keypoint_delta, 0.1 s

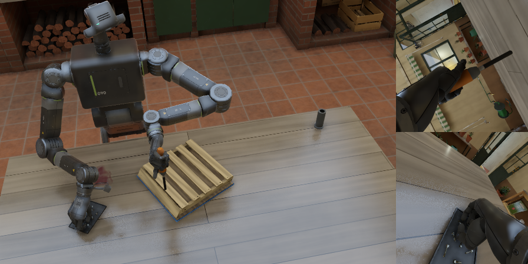R -529 1413 963, -2 100 -5, -35 -5 -94, 2, tips 17 34 107, 18 60 108, 6 43 74, -10 40 66, -22 39 60. L -142 1122 1008, 78 26 -57, 60 -2 80, 0, tips 64 -97 78, 21 -36 81, 6 -31 68, -11 -30 64, -28 -42 72. Base. Camera 1415, -3 68 73, 100 4 0

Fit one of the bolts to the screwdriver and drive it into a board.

R500503500503501505499500496t501499499m500500500l500500500 L500499500499501500499501500t500501502i500501495m499498496r500498497l500499499
